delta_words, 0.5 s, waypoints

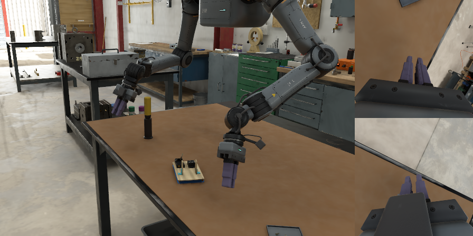R -277 422 1467, -40 87 -28, -87 -27 41, 14. L 161 495 927, -15 87 -47, -60 -46 -65, 11. Base. Camera 594, 0 29 96, 100 -1 0

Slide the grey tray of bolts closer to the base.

R right 0 L right 108 down 37 near 76 tipaway 24 ccw 26 tipleft 2 B500500500
